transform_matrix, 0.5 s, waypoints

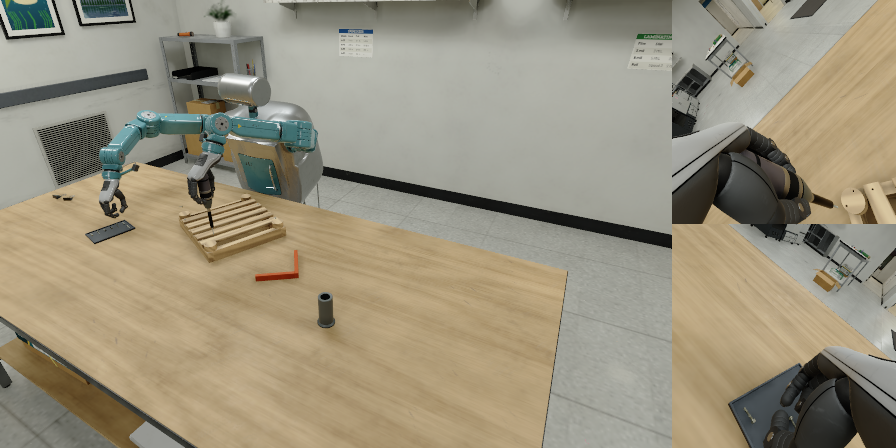R 726 -219 52, -14 13 -98, 98 19 -11, 1, tips 18 35 106, 18 59 108, 6 43 74. L 714 261 230, -8 3 -100, -100 0 8, 25, tips 19 -27 124, 23 -67 124, 6 -67 124. Base. Camera 1487 1179 761, -75 -45 -49, -50 87 -2
right matrix: -0.169 0.976 -0.140 0.726 0.973 0.187 0.133 -0.219 0.156 -0.114 -0.981 0.052; gripper: 0.001; thumb: 0.018 0.035 0.106; index: 0.018 0.059 0.108; middle: 0.006 0.043 0.074
left matrix: -0.005 -0.996 -0.083 0.714 -0.999 0.002 0.032 0.261 -0.031 0.084 -0.996 0.230; gripper: 0.025; thumb: 0.019 -0.027 0.124; index: 0.023 -0.067 0.124; middle: 0.006 -0.067 0.124
base: 0.000 0.000 0.000

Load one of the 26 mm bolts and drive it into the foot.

right matrix: -0.169 0.976 -0.140 0.725 0.973 0.187 0.133 -0.219 0.156 -0.113 -0.981 0.052; index: 0.018 0.058 0.108; middle: 0.006 0.043 0.075
left matrix: -0.005 -0.996 -0.084 0.718 -0.999 0.002 0.032 0.257 -0.032 0.084 -0.996 0.191; gripper: 0.010; thumb: 0.019 -0.058 0.111; index: 0.021 -0.050 0.118; middle: 0.006 -0.051 0.115
